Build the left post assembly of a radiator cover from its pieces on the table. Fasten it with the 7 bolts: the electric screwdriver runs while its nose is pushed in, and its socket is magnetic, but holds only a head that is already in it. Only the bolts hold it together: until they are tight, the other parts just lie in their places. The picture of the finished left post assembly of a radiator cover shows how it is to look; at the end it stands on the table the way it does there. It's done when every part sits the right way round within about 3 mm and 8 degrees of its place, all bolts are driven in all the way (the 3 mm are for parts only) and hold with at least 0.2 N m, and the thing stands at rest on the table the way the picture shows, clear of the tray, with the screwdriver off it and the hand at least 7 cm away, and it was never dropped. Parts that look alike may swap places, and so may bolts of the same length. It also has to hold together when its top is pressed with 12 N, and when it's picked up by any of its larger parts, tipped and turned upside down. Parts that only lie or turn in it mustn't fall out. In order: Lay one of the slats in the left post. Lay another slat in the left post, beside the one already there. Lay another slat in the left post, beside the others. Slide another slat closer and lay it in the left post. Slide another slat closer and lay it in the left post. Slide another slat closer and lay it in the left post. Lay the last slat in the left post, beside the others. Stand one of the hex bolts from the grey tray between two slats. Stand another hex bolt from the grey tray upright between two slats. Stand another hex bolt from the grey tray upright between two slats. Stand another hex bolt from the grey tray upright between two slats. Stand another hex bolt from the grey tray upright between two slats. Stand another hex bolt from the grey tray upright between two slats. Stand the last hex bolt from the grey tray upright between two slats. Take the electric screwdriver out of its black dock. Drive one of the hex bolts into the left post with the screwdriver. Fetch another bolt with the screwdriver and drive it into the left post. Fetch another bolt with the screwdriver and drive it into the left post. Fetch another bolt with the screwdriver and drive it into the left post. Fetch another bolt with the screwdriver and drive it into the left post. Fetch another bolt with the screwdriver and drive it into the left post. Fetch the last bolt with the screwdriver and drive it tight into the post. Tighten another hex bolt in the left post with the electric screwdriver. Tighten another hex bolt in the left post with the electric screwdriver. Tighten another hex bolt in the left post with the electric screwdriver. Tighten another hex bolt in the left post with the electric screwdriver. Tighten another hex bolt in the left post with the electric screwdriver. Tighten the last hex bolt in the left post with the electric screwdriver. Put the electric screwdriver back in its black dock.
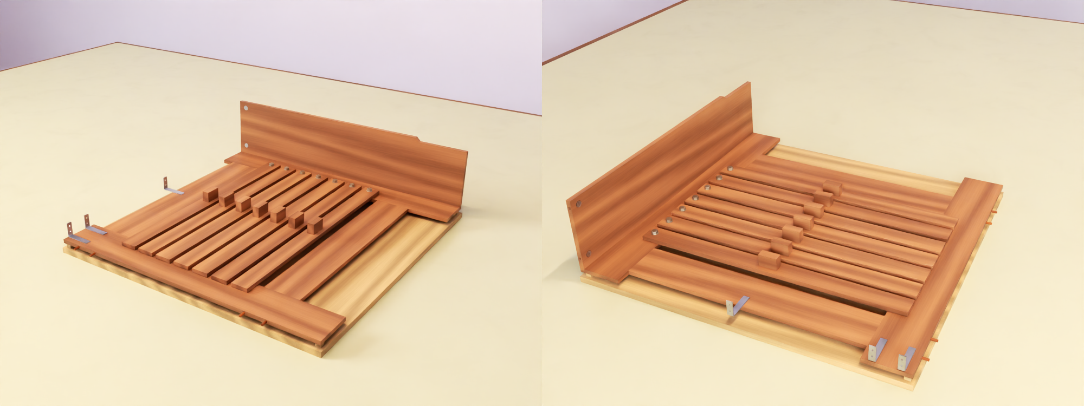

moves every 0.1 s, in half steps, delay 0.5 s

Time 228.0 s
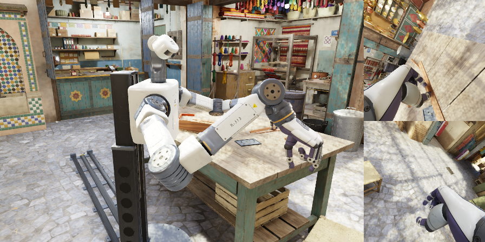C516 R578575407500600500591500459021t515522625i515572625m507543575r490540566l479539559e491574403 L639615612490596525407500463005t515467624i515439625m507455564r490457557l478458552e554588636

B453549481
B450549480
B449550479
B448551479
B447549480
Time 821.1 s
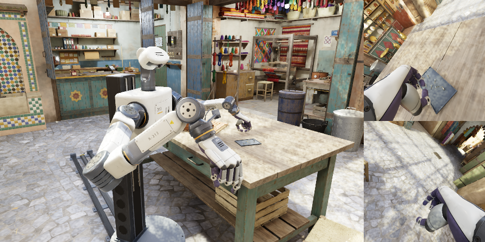C516 R528587400500600500578500437021t515522625i515572625m507543575r490540566l479539559e441586420 L601631638500600501400500504000t518465606i519442607m506457574r490460566l479461559e508599684

L510510492498534498500e512482501
L508522494500528500500
L504532496500518500500
L502532498500510500500
L500526498
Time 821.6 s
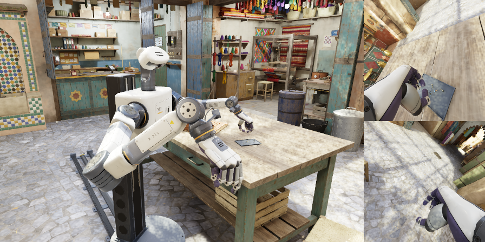C516 R528587400500600500577500437021t515522625i515572625m507543575r490540566l479539559e441586420 L604632636500600501407499536000t518464606i519442607m506457574r490460566l479461559e510596684

hold
L500504500
hold
hold
hold
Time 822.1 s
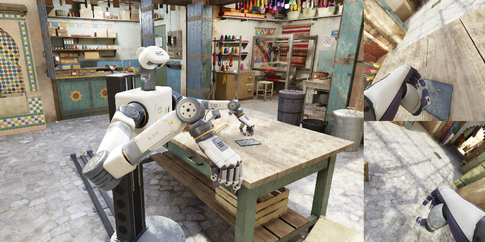C516 R528587400500600500578500437021t515522625i515572625m507543575r490540566l479539559e440586420 L605637635500600500415500553000t518464606i519442607m506457574r490460566l479461559e512593684

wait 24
L500502500
L500514500500502500500
L500530502500504500500
L500536502
L500532500500504498500
L500528500
L500524500
L500520500
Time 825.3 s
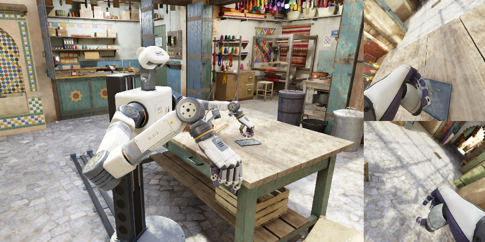C516 R528587400500600500577500437021t515522625i515572625m507543575r490540566l479539559e440586420 L605640635500600500415500553000t518464606i519442608m506457574r490460566l479461559e512594684

L500516500
L498512500
L498508500
L500504500
hold
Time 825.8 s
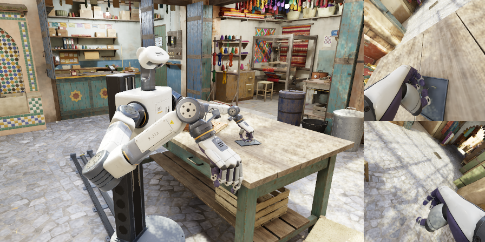C516 R528587400500600500577500437021t515522625i515572625m507543575r490540566l479539559e440586420 L605648635500600501417500556000t518464606i519442607m506457574r490460566l479461559e512596683

hold
Li499500501
hold
Lt499500500i499499501
Lt499496500i500504501
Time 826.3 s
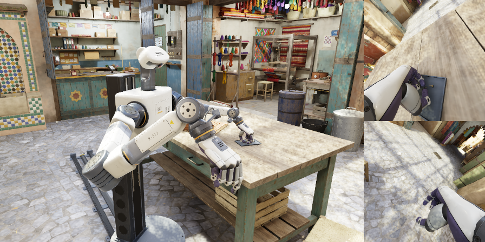C516 R528587400500600500578500437021t515522625i515572625m507543575r490540566l479539559e440586420 L605650635501600500417500556000t518464606i518442607m506457574r490460566l479461559e512597683

Lt500496500
L500504500i500505500
L500506500500500502500t501497500i501505500
Lt500497500
L498504502t500501500i500500501
Lt500500499i500501499m500500499r500500499l500500499
L498502502m500500498r500499498l500500498
L500498502t500498499i500502499m500500497r500500497
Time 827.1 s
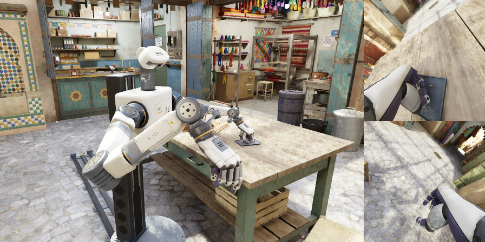C516 R528587400500600500577500437021t515522625i515572625m507543575r490540566l479539559e440586420 L606650635501600500417500556000t517461606i519446608m506457574r490460566l479461559e512597683

L500490500r500500498l500500498
L502484500m500500498r500500498
L500478500
L500474500
L500470500
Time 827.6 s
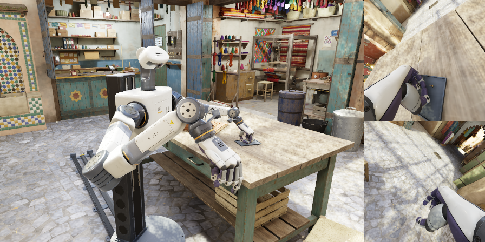C516 R528587400500600500578500437021t515522625i515572625m507543575r490540566l479539559e440586420 L605650635500600500417500556000t518461606i519447608m506457573r490459565l479461558e512597683

L500468500
L500472500
L500478500
hold
hold
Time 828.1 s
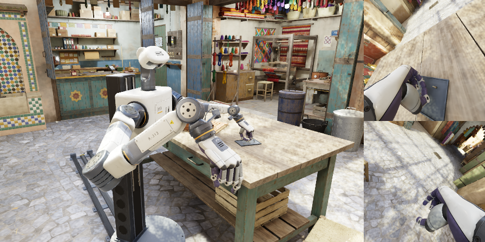C516 R528587400500600500578500437021t515522625i515572625m507543575r490540566l479539559e440586420 L605645635500600500417500556000t517460606i519448608m506457570r490460562l479461557e512596683

hold
hold
L500498500
hold
hold
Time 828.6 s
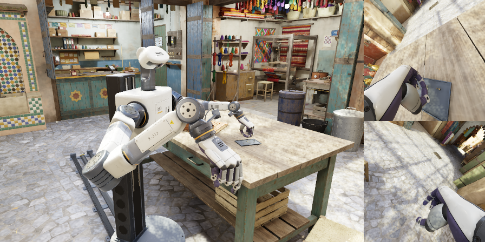C516 R528587400500600500578500437021t515522625i515572625m507543575r490540566l479539559e440586420 L605640635500600500417500556000t517460606i519448608m506457570r490460562l479461557e512595684

hold
Lt500499500
hold
hold
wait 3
L500488500
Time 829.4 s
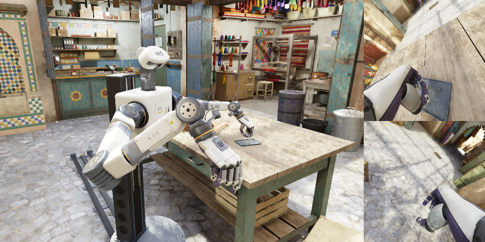C516 R528587400500600500578500437021t515522625i515572625m507543575r490540566l479539559e440586420 L605640635500600500417500556000t517461606i519448608m506457570r490460562l479461557e512595684

L500468498
L500444498
L500428500
L500424500e510476504
L500430500
L500446498
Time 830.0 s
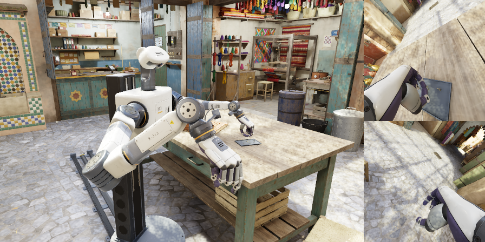C516 R528587400500600500578500437021t515522625i515572625m507543575r490540566l479539559e440586420 L605638635500600500417500556000t517460606i519448608m506457570r490460562l479461557e512594684

L500460500
L500480500
L500490500
L500498500
hold
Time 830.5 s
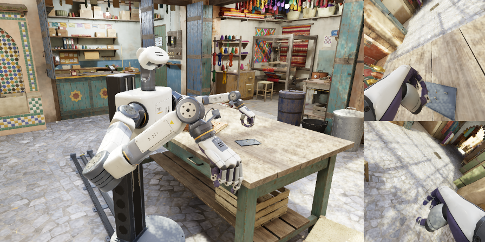C516 R528587400500600500577500437021t515522625i515572625m507543575r490540566l479539559e441586420 L605620635500600500417500555000t517460606i519448608m506457570r490460562l479461557e514590684

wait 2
B499500500
B493505500
B483512500
B470520500
B461526500
B454532500
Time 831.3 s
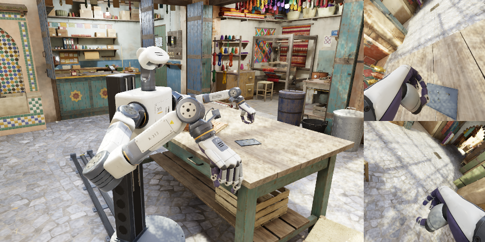C516 R528587400500600500578500437021t515522625i515572625m507543575r490540566l479539559e441586420 L605616635500600500417500555000t517460606i519448608m506457570r490460562l479461557e515588684

B450534500
B449534499
B451533499
B457529500
B465524500
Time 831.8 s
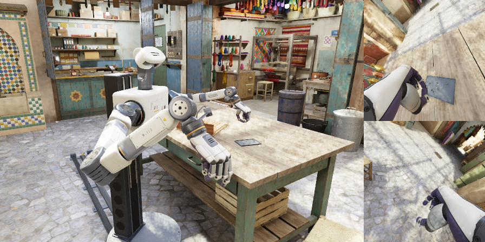C516 R521587411500600500578500437021t515522625i515572625m507543575r490540566l479539559e433586432 L598617646500600501417499556000t517460606i519448608m506457570r490460562l479461557e508588696

B475517500
B486509500
hold
hold
hold
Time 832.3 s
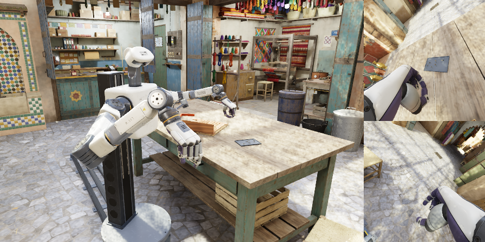C516 R503586439500600500577500437021t515522625i515572625m507543575r490540566l479539559e417586459 L581616673500600500417500556000t517460606i519448608m506457570r490460562l479461557e492589722

hold
hold
hold
hold
hold
